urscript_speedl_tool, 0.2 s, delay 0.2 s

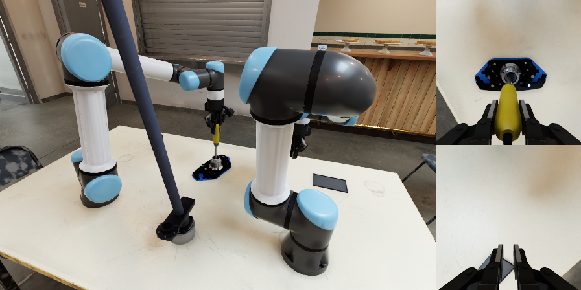R 338 512 874, 0 100 0, -31 0 95, 14. L -3 455 992, 2 100 -1, -63 1 -77, 29. Camera 682, 0 48 88, 100 -1 0

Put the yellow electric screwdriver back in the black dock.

speedl(in_tool([0.000, 0.000, 0.000, 0.00, 0.00, 0.00]), a=5) # right
rq_move(213) # right
speedl(in_tool([-0.030, 0.001, -0.104, 0.00, 0.00, 0.00]), a=5) # left
rq_move(196) # left
